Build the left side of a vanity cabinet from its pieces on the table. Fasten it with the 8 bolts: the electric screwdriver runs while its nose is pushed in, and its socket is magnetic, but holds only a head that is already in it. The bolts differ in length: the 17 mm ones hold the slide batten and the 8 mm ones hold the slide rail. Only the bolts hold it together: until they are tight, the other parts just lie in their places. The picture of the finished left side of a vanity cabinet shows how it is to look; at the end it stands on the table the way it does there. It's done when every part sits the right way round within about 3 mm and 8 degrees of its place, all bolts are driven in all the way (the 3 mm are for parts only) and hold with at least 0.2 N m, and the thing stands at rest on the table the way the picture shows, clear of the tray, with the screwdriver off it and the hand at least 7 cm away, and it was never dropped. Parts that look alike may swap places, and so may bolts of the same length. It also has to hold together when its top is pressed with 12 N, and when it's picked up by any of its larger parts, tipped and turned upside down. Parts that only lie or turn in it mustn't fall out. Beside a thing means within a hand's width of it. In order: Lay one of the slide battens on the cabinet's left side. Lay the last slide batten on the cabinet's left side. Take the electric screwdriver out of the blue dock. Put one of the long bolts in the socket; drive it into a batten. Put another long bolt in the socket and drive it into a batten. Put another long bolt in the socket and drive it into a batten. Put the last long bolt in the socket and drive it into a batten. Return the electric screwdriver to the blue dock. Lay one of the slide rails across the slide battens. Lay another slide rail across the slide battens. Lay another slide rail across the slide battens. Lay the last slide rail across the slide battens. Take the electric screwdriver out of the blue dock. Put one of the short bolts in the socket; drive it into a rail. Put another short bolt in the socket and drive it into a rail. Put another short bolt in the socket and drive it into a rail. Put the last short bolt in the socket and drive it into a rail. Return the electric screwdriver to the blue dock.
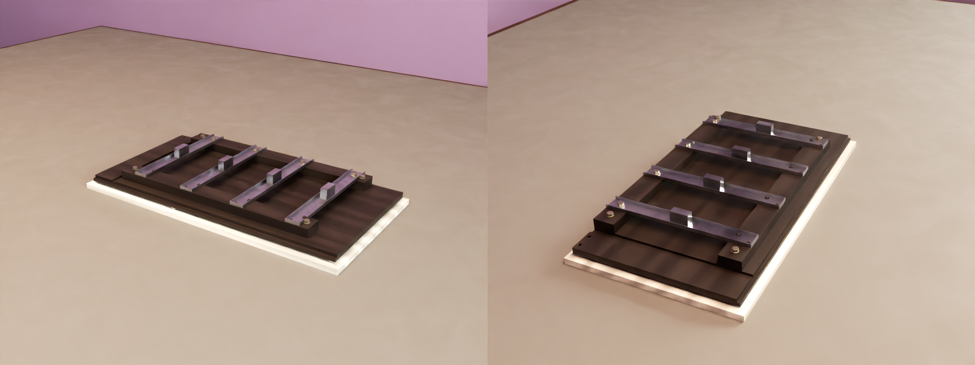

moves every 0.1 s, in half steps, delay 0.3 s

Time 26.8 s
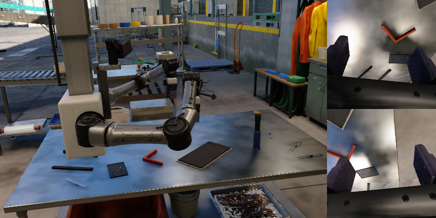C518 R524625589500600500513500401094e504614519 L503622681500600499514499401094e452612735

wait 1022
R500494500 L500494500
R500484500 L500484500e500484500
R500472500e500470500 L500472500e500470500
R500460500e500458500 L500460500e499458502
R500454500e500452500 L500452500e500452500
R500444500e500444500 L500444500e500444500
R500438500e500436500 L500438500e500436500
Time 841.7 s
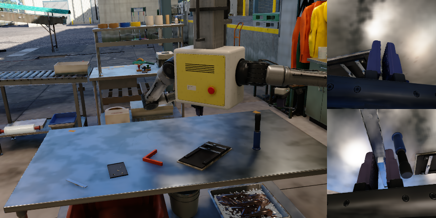C518 R655639659500600500434500424016e694589588 L548670727500600500592500539008e467639721

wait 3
B499501500
B495506500
B489512500
B482518500
B475524500
B470530500
B466535501
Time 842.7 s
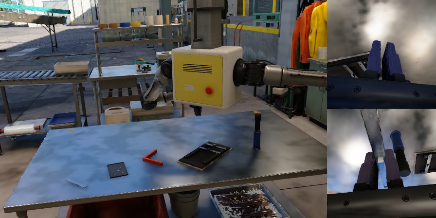C518 R651639659500600500434500425016e691589587 L544670727500600500592500539008e464639721

B461539501
B458543500
B455546500
B453547501
B452549501
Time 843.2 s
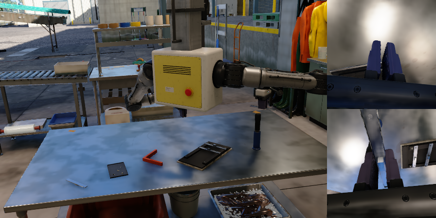C518 R625639655500600500435500424016e667589584 L517670723500600500592500539008e440639717

B451550500
B452549500
B454547500
B456545501
B459542501
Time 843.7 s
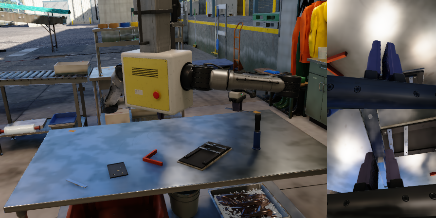C518 R588639650500600500435500424016e630589579 L480670718500600500592500539008e404639712

B462538500
B467533500
B472528500
B478523500
B484517500
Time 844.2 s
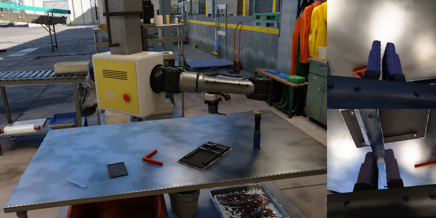C518 R555639646500600500435500424016e597589575 L447670714500600500592500540008e370639708

B490510500
B496504500
hold
hold
hold
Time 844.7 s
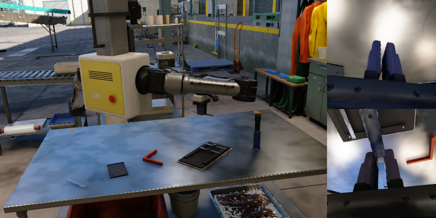C518 R542639644500600500435500424016e581589573 L434670712500600500592500540008e354639705

hold
hold
hold
hold
hold
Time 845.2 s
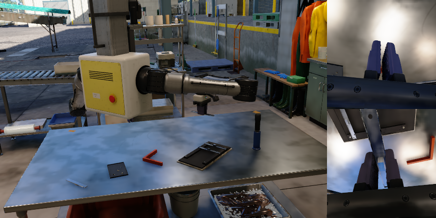C518 R542639644500600500435500424016e581589573 L435670712500600500592500540008e354639705

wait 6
R500506500
R500520500
R500542500
R501568498
R501588498
R501598498
R500604500e491540507
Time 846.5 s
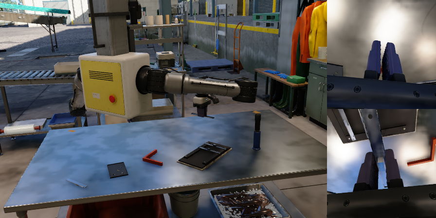C518 R542644644500600500435500424016e581591573 L434670712500600500592500540008e354639705

R500604500
R500602500
R500598500
R500586500
R500562500500502500500e492524512
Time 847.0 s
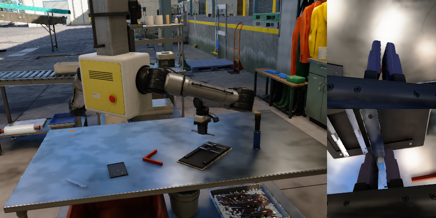C518 R542671644500600499435500424016e578602575 L434670712500600500592500540008e354639705

R500538500
hold
R502502501
hold
hold
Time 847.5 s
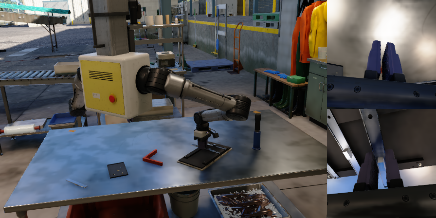C518 R542691644500600499434500425016e575611578 L434670712500600500592500540008e354639705

R500500500
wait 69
R500502500
R500510500
R498522499
R498530499499498502500
R497532501
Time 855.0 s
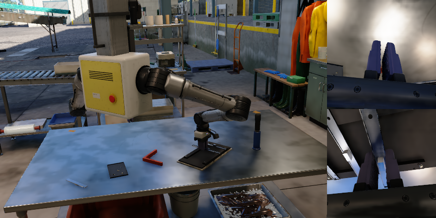C518 R543692644500600500434500425016e575612578 L434670712500600500592500540008e354639705

R499524502
R500516500
R501510498
R500508500
R500506500
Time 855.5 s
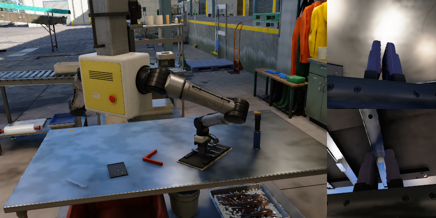C518 R542699645499600499435499424016e574615579 L434670712500600500592500540008e354639705

R500504500
hold
hold
hold
hold
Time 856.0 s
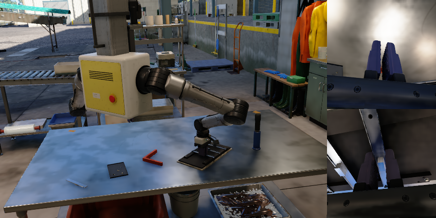C518 R542700644500600499435499424016e573616579 L435670712500600500592500540008e354639705

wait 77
R500504500500500500521
hold
hold
hold
hold
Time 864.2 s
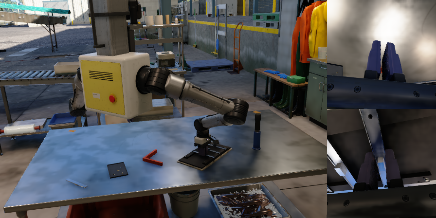C518 R542700644500600499435499424016e573616579 L435670712500600500592500540008e354639705

R500498500
hold
R500496500
R500490500
R500478500
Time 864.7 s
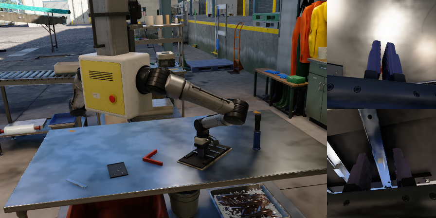C518 R542701644500600499435499424037e573616579 L434670712500600500592500540008e354639705

R500468500
R500456500e512474496
R500450500
R502458501
R500472500
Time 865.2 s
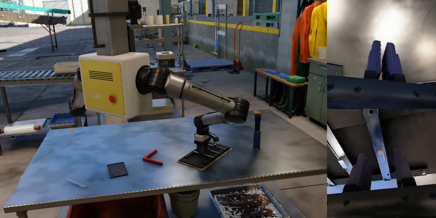C518 R542695644500600499435499424037e574614578 L434670712500600500592500540008e354639705

hold
R500498500
R500500500
hold
hold
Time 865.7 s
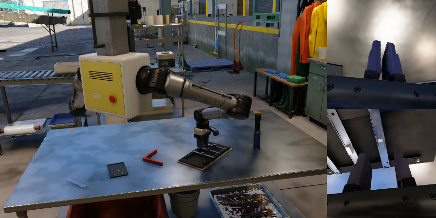C518 R542687644500600499435499424037e576610577 L434670712500600500592500540008e354639705

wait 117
R500498500 L501500498500500500540
R504488495 L505502491500506500540e503496503
R506472489 L510504482499512497540e505492510
R509450480 L521508469499520497540e510494514
R511438474 L528512457497528497540
R510446478 L533514448498532495540
R505464485 L532516445498534495500
